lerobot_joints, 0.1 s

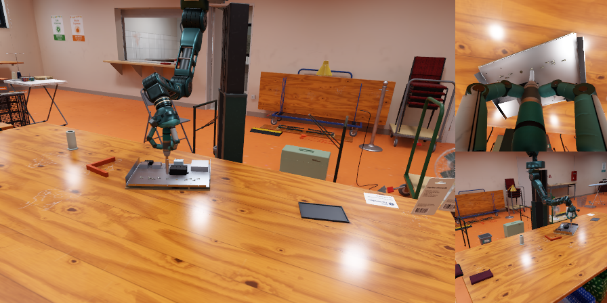R joints -66 26 79 33 -82 126, 216 467 138, -1 0 -100, 54 -84 -1, 24, tips 0 -21 136, 19 11 136, -16 9 136. Torso joints 747. Base. Camera 199 1485 494, -19 -92 -34, -98 19 5
{"j1.pos": -66.4, "j2.pos": 26.3, "j3.pos": 79.4, "j4.pos": 33.4, "j5.pos": -82.4, "j6.pos": 126.2, "grip.pos": 16, "thumb_x.pos": 0.0, "thumb_y.pos": -20.8, "thumb_z.pos": 136.1, "index_x.pos": 18.6, "index_y.pos": 10.8, "index_z.pos": 136.0, "middle_x.pos": -15.8, "middle_y.pos": 9.1, "middle_z.pos": 136.0, "t1.pos": 746.9, "forward.pos": 0.0, "left.pos": 0.0, "turn_left.pos": 0.0}

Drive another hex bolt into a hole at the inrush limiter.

{"j1.pos": -66.3, "j2.pos": 26.5, "j3.pos": 76.6, "j4.pos": 33.6, "j5.pos": -80.1, "j6.pos": 124.6, "grip.pos": 6, "thumb_x.pos": 0.0, "thumb_y.pos": -6.8, "thumb_z.pos": 125.2, "index_x.pos": -2.3, "index_y.pos": 0.8, "index_z.pos": 120.0, "middle_x.pos": 1.2, "middle_y.pos": -2.9, "middle_z.pos": 121.0, "t1.pos": 747.0, "forward.pos": -0.1, "left.pos": 0.0, "turn_left.pos": 0.0}
